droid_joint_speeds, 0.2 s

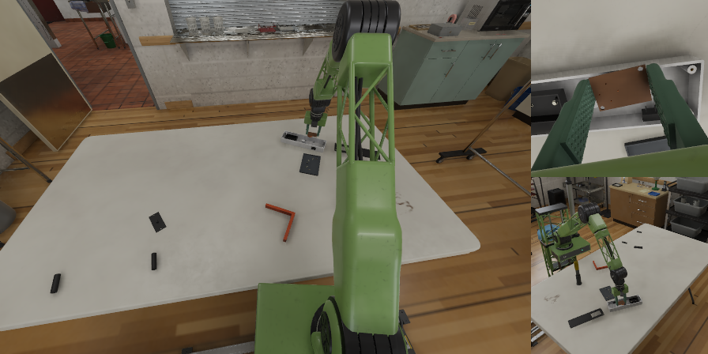R joints 2 49 91 -6 30 17, 984 -41 58, 17 -5 -98, -25 -97 0, 52. Torso joints 587. Base. Head 2 48. Camera 19 197 747, 67 2 -74, 3 -100 0

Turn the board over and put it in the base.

[-0.01, -0.01, 0.05, -0.05, -0.07, 0.19, 0.55, 0.000, 0.000, 0.000, 0.00, 0.00, 0.00]
